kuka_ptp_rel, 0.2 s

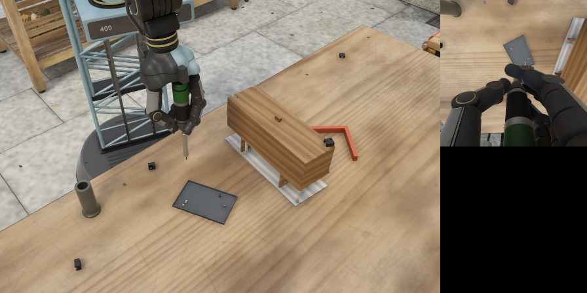R joints 19 25 22 107 -9 42 -98, 714 -2 1041, 13 5 -99, -25 97 2, 19, tips 0 -17 176, 30 -6 174, 0 25 178, -30 0 177. Torso joints 506. Base. Camera 1377 -184 1638, -65 28 -71, 39 92 0

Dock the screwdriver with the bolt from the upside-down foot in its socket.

PTP_REL {A1 4.23, A2 -0.39, A3 0.40, A4 1.24, A5 0.84, A6 -0.55, A7 -5.23}
GRIP(3.7)
